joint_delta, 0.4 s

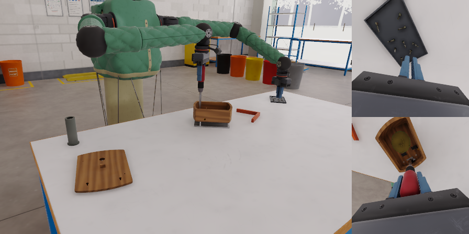R joints 85 22 -86 113 -94 93 -122, 622 91 231, 0 0 -100, 55 -84 0, 35. L joints 85 85 -107 93 88 -68 -84, 627 751 41, 0 0 -100, 100 -4 0, 8. Torso joints 670. Camera 1578 -705 477, -78 53 -34, 56 83 1

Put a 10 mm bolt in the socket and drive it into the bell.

R500500501500501500500465 L494498498496500508498501
